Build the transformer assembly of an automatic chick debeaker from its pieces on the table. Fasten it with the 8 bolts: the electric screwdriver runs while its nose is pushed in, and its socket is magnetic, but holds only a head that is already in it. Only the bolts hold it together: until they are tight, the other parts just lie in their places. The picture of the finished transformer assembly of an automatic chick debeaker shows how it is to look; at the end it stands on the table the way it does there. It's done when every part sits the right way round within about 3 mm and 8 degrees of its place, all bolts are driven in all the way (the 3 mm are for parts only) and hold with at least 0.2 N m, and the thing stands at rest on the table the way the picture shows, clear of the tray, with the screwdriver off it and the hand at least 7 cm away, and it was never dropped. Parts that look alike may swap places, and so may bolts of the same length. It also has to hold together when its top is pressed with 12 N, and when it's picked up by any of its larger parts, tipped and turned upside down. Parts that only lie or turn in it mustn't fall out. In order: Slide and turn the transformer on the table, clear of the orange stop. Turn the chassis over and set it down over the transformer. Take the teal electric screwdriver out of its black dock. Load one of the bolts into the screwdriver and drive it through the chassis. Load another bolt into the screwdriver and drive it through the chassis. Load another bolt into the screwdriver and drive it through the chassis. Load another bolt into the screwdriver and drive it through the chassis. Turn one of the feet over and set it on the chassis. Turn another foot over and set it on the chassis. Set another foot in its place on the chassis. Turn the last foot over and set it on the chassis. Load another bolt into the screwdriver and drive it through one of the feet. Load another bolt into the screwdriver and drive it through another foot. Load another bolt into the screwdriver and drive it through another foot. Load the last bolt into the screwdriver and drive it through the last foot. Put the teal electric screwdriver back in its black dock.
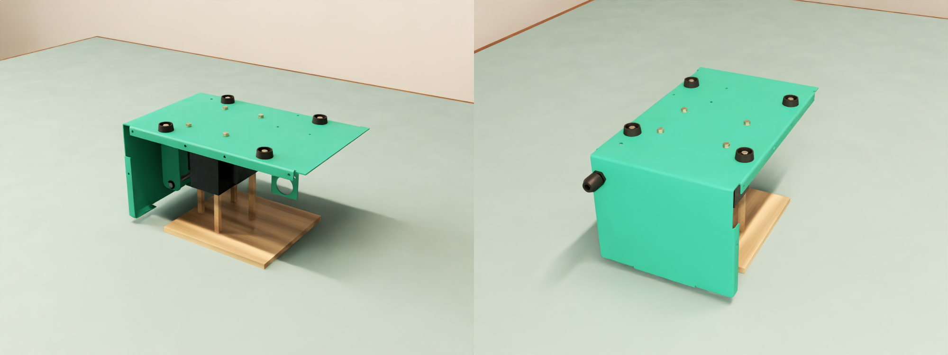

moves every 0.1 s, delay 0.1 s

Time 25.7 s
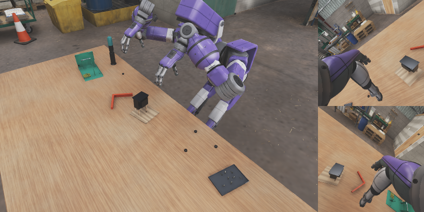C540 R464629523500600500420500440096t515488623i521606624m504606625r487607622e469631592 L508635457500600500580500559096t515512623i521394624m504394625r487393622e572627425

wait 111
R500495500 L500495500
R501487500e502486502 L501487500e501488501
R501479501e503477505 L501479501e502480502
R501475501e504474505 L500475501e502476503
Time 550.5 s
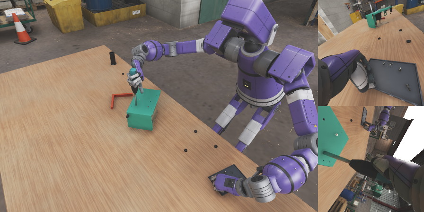C540 R460645453431535436568500427000t565596578i521536585m504531577r488523557e519645555 L566712362509596526591503459006t518468606i518438608m507457574r490460566e645660374

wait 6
Lt499500500
Lt499495500i500505500
hold
Lt500495500i501505500
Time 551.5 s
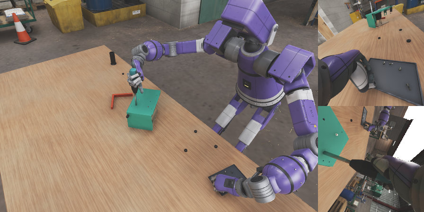C540 R460645453431534436568500427000t565596578i521536585m504531577r488523557e519645555 L566712362509596526591503459005t518468606i518439608m507457574r490460566e645660374

Li501505500
Li501505499
Li500505499
L500501500t499499501
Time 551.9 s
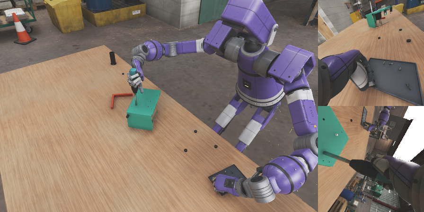C540 R460645453431534436568500427000t565596578i521536585m504531577r488523557e519645555 L566712362509596526591503459000t518462606i519446608m507457574r490460566e645660374

Lt499498500i500502500
Lt499497500
Lt500496500
Lt500501500m500500499
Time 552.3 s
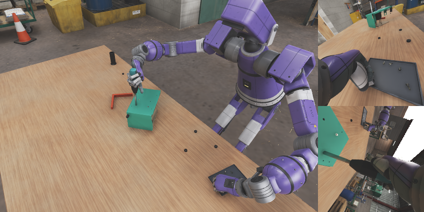C540 R460645453431534436568500427000t565596578i521536585m504531577r488523557e519645555 L566712362509596526591503459000t518461606i519448608m507457574r490460566e645660374

Lr500500499
hold
Lm500500499
Lr500500499
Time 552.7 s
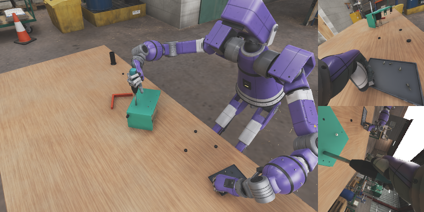C540 R460645453431534436568500427000t565596578i521536585m504531577r488523557e519645555 L566712362509596526591503459000t518462606i519448608m507457573r490460565e645660374

hold
hold
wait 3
L500500500t500499500i500502499m500500498r500499499
L500499500r500499498
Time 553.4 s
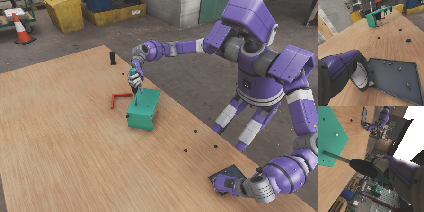C540 R460645453431534436568500427000t565596578i521536585m504531577r488523557e519645555 L566712362509596526591503459000t518462606i519448608m507457573r490460565e645660374

L500497500t500498500m500500497r500500497
L500495500r500500498
L500494500m500500498r500500498
L500494499
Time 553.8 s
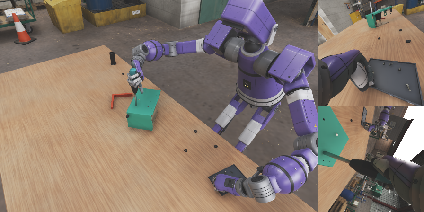C540 R460645453431535436568500427000t565596578i521536585m504531577r488523557e519645555 L566711362509596526591503458000t518462606i519449608m507457570r490459562e645660374

L500495499
hold
hold
hold
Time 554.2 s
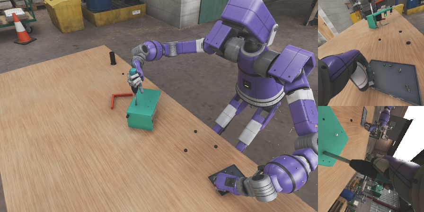C540 R460645453431534436568500427000t565596578i521536585m504531577r488523557e519645555 L566709362509596526591503459000t518461606i519449608m506456568r490459561e645659373

hold
Lm499500499
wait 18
L500499501
R500497500 L498492502500497500500
R500492500 L496483503500492500500
R501486500 L489477506500488499500
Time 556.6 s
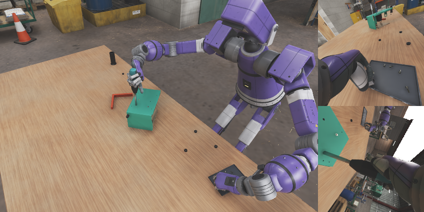C540 R460645453431535436568501427000t565596578i521536585m504531577r488523557e519645555 L566708362508596526592503460000t518461606i519449608m506456568r490459561e646659373

R501482500 L480475511500485499500
R501482499500500499500 L473476515501484499500
R501479498499500499500 L470476518503484499500
R502478495498499498500 L469476518507485500500
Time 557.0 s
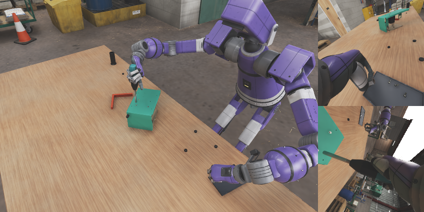C540 R460639453431534436568500427000t565596578i521536585m505531577r488523557e518644554 L559699366505596528597502477000t518461606i519449608m506456568r490459561e647657372

R504478493496498497500e495495493 L469477518511487502500
R504477491495498497500 L471480517514490503500
R505477491495499497500 L474483516515492504500e485503502
R506475490495499497500 L474484515516492505500
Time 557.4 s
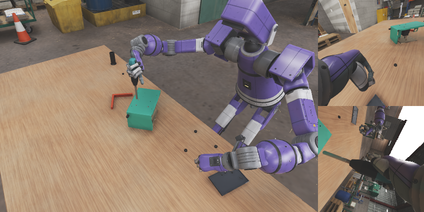C540 R461629450434533433570494428000t565596578i521536585m505531577r488523557e516642551 L544688375497591542600504500000t518461606i519449608m506456568r490459561e640658372

R505475490495498497500 L475486515516492505500
R505477489494498497500 L475486515517493504500
R506479488494498497500 L475486514517493504500
R507483485493498496500 L474485515516493505500
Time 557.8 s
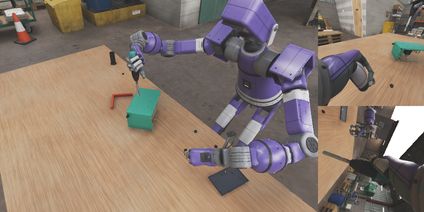C540 R463618445437529428571485431000t565596578i521536585m505531577r488523557e513641546 L532681383486577562599508513000t518461606i519449608m506456568r490459561e633660374

R508490482492497495500 L473486516516493505500
R509498480491497495500 L473486516516492504500
R509503479491498495500e501513488 L475486515516492504500
R510505478491497495500 L475485516517493505500
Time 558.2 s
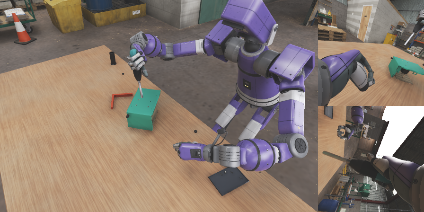C540 R467614437441524423572472436000t565596578i521536585m505531577r488523557e512644540 L520674390474559577596509526000t518461606i519449608m506456568r490459561e626665378

R510505478491497495500 L475486516517493505500
R509506479491498496500 L475486515516492504500
R509505479492498496500 L475486515516492504500
R508504481492497496500 L474486516516493505500
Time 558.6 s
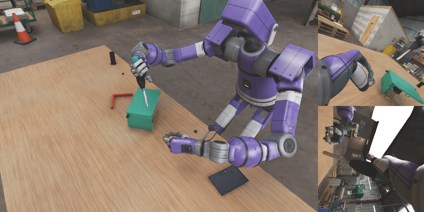C540 R471616427445516418572459444000t565596578i521536585m505531577r488523557e513652533 L509667397462536585592507538000t518461606i519449608m506456568r490459561e620669384

R507504484493497496500 L475488516516493505500
R506504486494498496500e504511487 L477488516515493504500e487507513
R505502488495499497500 L481489513513494503500
R504501492497499498500 L487492508508496502500
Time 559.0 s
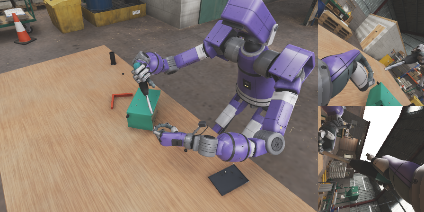C540 R474618419449510414571449452000t565596578i521536585m505531577r488523557e516658525 L497660404451513586587502549000t518461606i519449608m506456568r490459561e613673390

R502500496 L494498503503498501500
hold
L501500500
hold
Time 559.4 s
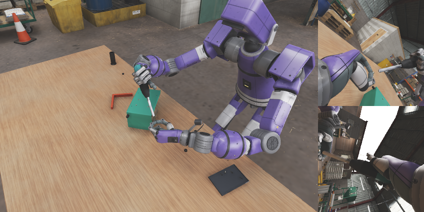C540 R475618417450508414571446454000t565596578i521536585m505531577r488523557e516660523 L494658406448505585585500552000t518461606i519449608m506456568r490459561e611674392

hold
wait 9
Li501502498
hold
hold
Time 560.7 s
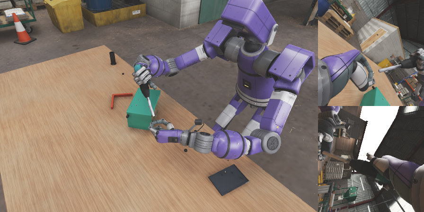C540 R475618417450508414571446454000t565596578i521536585m505531577r488523557e516660523 L494658406448505585585500552000t518461606i519449608m506456568r490459561e611674392

hold
hold
hold
hold
hold
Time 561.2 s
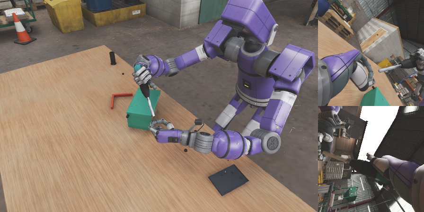C540 R475618417450508414571446454000t565596578i521536585m505531577r488523557e516660523 L494658406448505585585500552000t518461606i520449608m506456568r490459561e611674392

hold
Lt501498499
Li500502499
hold
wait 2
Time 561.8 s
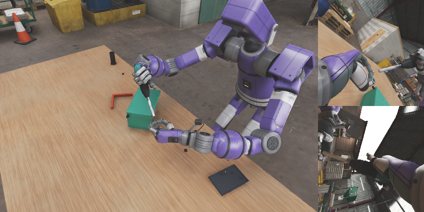C540 R475618417450508414571446454000t565596578i521536585m505531577r488523557e516660523 L494658406448505585585500552000t518461606i520449608m506456568r490459561e611674392

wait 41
Li500501500
hold
Lt500497498
Li500502499
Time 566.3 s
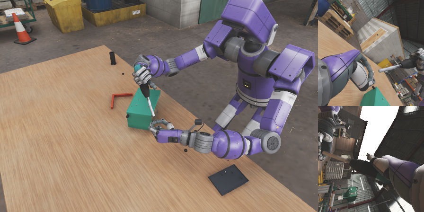C540 R475618417450508414571446454000t565596578i521536585m505531577r488523557e516660523 L494658406448505585585500552000t518461606i519448608m506457568r490459561e611674392

hold
hold
hold
hold
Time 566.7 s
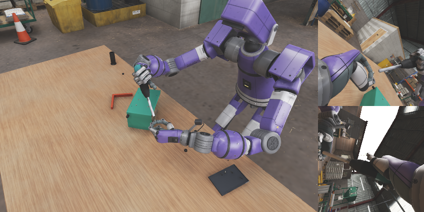C540 R475618417450508414571446454000t565596578i521536585m505531577r488523557e516660523 L494658406448505585585500552000t518461606i519448608m506457568r490459561e611674392

Lt501496498i501503498
Lt501495498i501504498m500499498r500499498
Lr500499497
Lt500495497m501500497
Lm500500497r500499498
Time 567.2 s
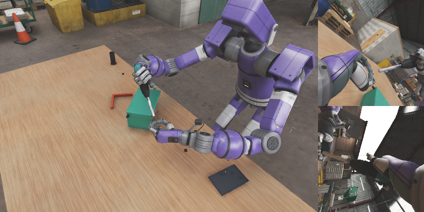C540 R475618417450508414571446454000t565596578i521536585m505531577r488523557e516660523 L494658406448505585585500552000t518461606i520448608m506456566r490458559e611674392

Lr500499498
Lm500499498
hold
hold
hold
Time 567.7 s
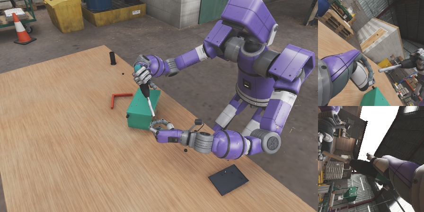C540 R475618417450508414571446454000t565596578i521536585m505531577r488523557e516660523 L494658406448505585585500552000t518461606i520448608m506455563r490457556e611674392

hold
hold
R502502497
R504505494
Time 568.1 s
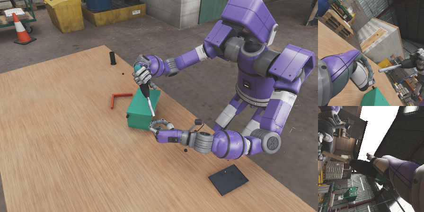C540 R475618417450508414571446454000t565596578i521536585m505531577r488523557e516660523 L494658406448505585585500552000t518461606i520448608m506455563r490457556e611674392

R504506494
R502505497
R501503499
R501502500
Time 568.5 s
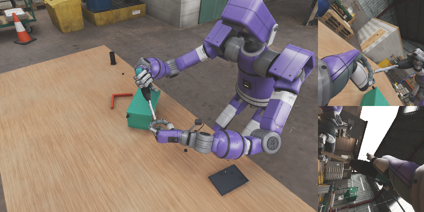C540 R476621415450508414571446454000t565596578i521536585m505531577r488523557e517662521 L494658406448505585585500552000t518461606i520448608m506455563r490457556e611674392

hold
R501500499
L500499500i500505497
R501499499
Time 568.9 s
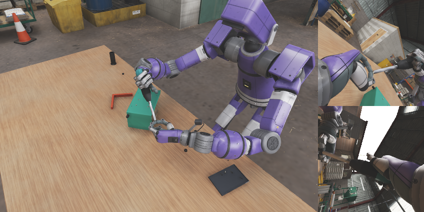C540 R476622415450508414571446454000t565596578i521536585m505531577r488523557e518662521 L494658406448505585585500552000t518461606i520448608m506455563r490457556e611674392

R501499499
R501499499
R502498496504502500500
R504496493508505500500
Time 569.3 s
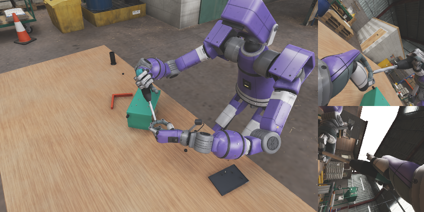C540 R476621414450509414571447454000t565596578i521536585m505531577r488523557e517662521 L494658406448505585585500552000t517461606i519448608m507455563r490457556e611674392

R504495493510508500500 Lt502495498
R503496493511510499500e483460519
R503497495510511499500
R504498496509511499500
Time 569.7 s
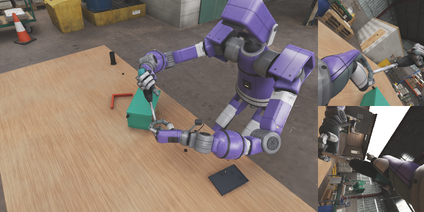C540 R477620411440521423564455437000t565596578i521536585m505531577r488523557e511650527 L494658406448505585585500552000t518461606i519448608m507455563r490457556e611674392

R503498496509512498500e499499489
R502498496510515497500
R501498497509518496500 L500500500
R501498498508518497500
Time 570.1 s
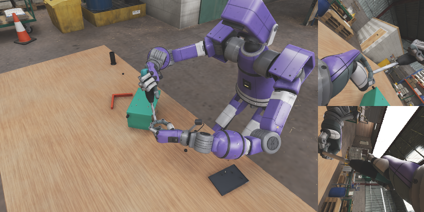C540 R478620410426532440549465420000t565596578i521536585m505531577r488523556e510645524 L494658406448505585585500552000t518461606i519449608m507455563r490457556e611674392

R502498499508518497500
R502499500508519497500
R502500501507519496500
R501501502505518495500
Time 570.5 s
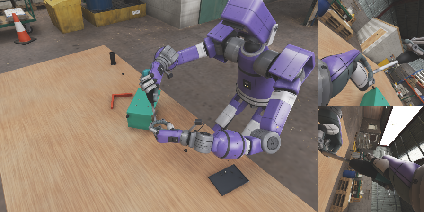C540 R478620410415540466525473407000t565596578i521536585m505531577r488523556e510646513 L494658406448505585585500552000t518461606i519448608m507455563r490457556e611674392

R500501504504518495500
R500501505503519495500
R501501506503519495500
R501502506503518494500
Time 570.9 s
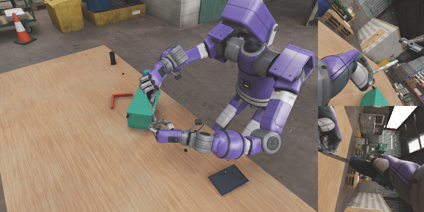C540 R477621413412546491497477403000t565596578i521536585m505531577r488523556e511644503 L494658406448505585585500552000t518461606i519448608m507455563r490457556e611674392

R501501505502515495500
R502500503502509497500
R502499501
R501499500
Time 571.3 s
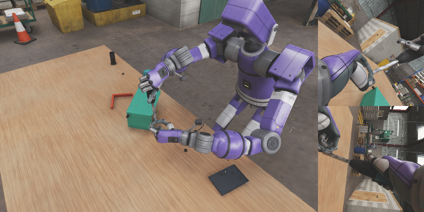C540 R478621416414550508480480404000t565596578i521536585m505531577r488523556e512642495 L494658406448505585585500552000t518461606i519449608m507455563r490457556e611674392

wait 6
Lt501496497
R501498501
hold
hold
Lt500495498
R500499500
hold
hold
hold
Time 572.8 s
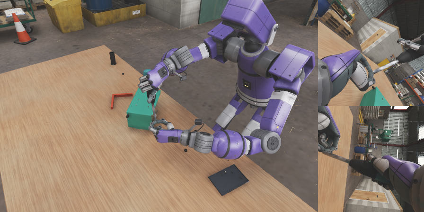C540 R477621416414550509479481404000t565596578i521536585m505531577r488523556e512642495 L494658406448506585585500552000t518461606i519449608m507455563r490457556e611674392

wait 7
Lt500496498i501504498
Lt500498499i500502499
Lt500501500i500499500
hold
R501499500499500498500 Lt500502500i500498500
Lt500503500i499497500
Lt500505501i499496500
Lt500505500
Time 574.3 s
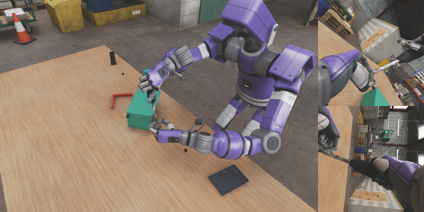C540 R478621416414551508479480404000t565596578i521536585m505531577r488523556e512642495 L494658406448506585585500552000t518464606i519446608m507455563r490457556e611674392

Lt500502500i500497500m500500501r500500501
Lt500499500i500497500m500501505r500502505
Lt500497500m500500506r500501505
R500497501 Lt499498500m500500506r500501505
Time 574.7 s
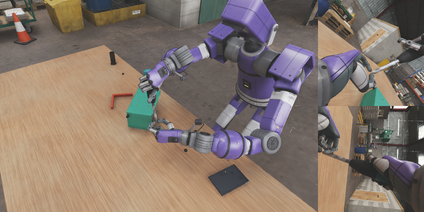C540 R478621416414551508479480404000t565596578i521536585m505531577r488523556e512642495 L494658406448505585585500552002t518466607i519442608m507456566r490458559e611674392

R499495501 Lm500500506r500501505
R499492502 Lm500500502
R499490502 L501500499m500500502r500501503
R498488502 L510501490498500499500m500500502
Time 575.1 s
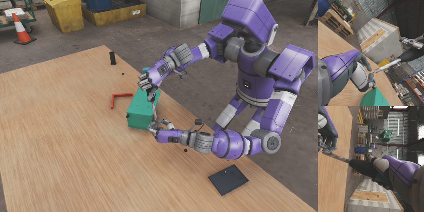C540 R477619416414551508479480404000t565596578i521536585m505531577r488523556e512641495 L494658406448505585585500552001t517465607i519441608m507456571r490460565e611674392

R499488503500499500500 L523501479496501497500t500501500i499499500m500501503
R502494510501494501500 L532498476492502494500m500500502
R504502519501487502500 L535494480487503492500t500502500i500498500m500500501
R503507525501483503500 L536491482485503491500
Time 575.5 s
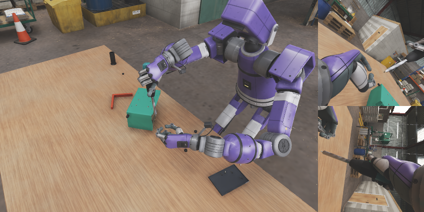C540 R477616419413549503486481403000t565596578i521536585m505531577r488523556e511639497 L504658398450517585586499551002t517466607i518440608m507456574r490460566e618672386

R502509527502481504500 L537491483485503490500
R502509526502481504500 L538491482485503490500t500502500i499498500
R503508526502481503500 L538490482485503490500
R503508525502482503500e503500554 L536491483485504490500t500502500
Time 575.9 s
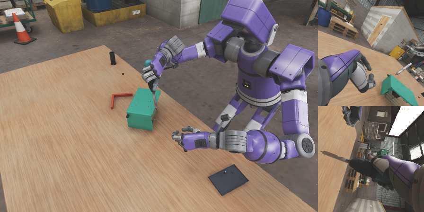C540 R478619429412544480514483402000t565596578i521536585m505531577r488523556e510645518 L521655390457543580588498548005t517467607i518439608m507456574r490460566e631662376

R502508526502482503500 L536491483485504490500e524472485
R502508525502482503500 L536492484485503490500t500502500i500498500
R503508525502481504500 L537492484485503490500t500501500
R503509525502481503500 L537492485485504490500t500502500i500498499
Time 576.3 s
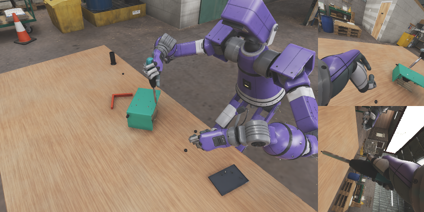C540 R480623439418539458541488410000t565596578i521536585m505531577r488523556e512644540 L537652381469566569589496545008t517469606i518437608m507456574r490460566e642650369

R502508525502482503500 L537492485485504490500
R501510526502482503500 L536491484485503490500t500502500i500498500
R501511527502482503500 L534491485486503491500
R500518528502483503500 L530493486488503492500t500502500
